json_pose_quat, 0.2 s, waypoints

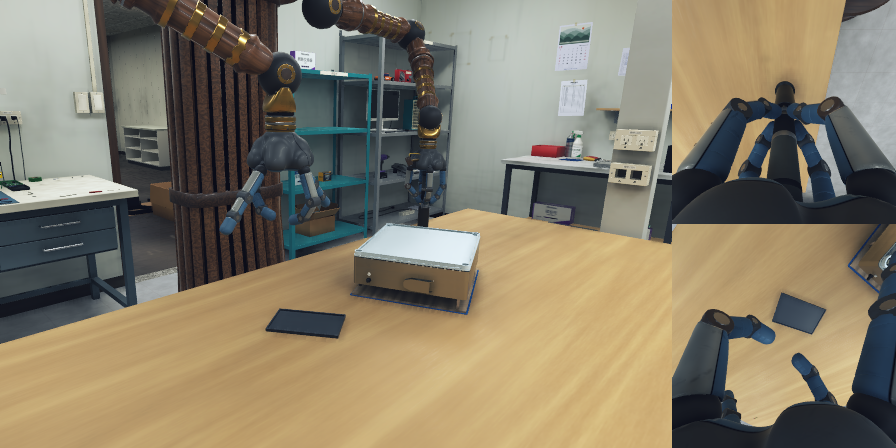R 513 -283 972, 0 0 -100, 99 16 0, 40, tips 0 -30 163, 146 0 158, 0 30 163, -146 0 158. L 337 510 885, 0 0 -100, -71 -70 0, 22, tips 0 20 177, 19 0 176, 0 -22 178, -23 3 178. Base. Camera 1210 -852 1198, -67 70 -25, 72 69 1
{"right": {"position": [0.513, -0.283, 0.972], "rotation": [0.000, 0.649, 0.761, 0.001], "gripper": 0.040, "thumb": [0.000, -0.030, 0.163], "index": [0.146, 0.000, 0.158], "middle": [0.000, 0.030, 0.163], "ring": [-0.146, 0.000, 0.158]}, "left": {"position": [0.337, 0.510, 0.885], "rotation": [0.000, -0.923, 0.385, -0.002], "gripper": 0.022, "thumb": [0.000, 0.020, 0.177], "index": [0.019, 0.000, 0.176], "middle": [0.000, -0.022, 0.178], "ring": [-0.023, 0.003, 0.178]}, "base": [0.000, 0.000, 0.000]}

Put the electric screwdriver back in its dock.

{"right": {"position": [0.514, -0.282, 0.972], "rotation": [-0.001, 0.649, 0.761, 0.001], "thumb": [0.000, -0.029, 0.162], "index": [0.146, 0.000, 0.157]}, "left": {"position": [0.335, 0.512, 0.885], "rotation": [0.003, -0.923, 0.385, -0.002], "gripper": 0.007, "thumb": [0.000, -0.002, 0.162], "index": [-0.011, -0.001, 0.154], "middle": [-0.001, 0.011, 0.155], "ring": [0.012, 0.000, 0.154]}}
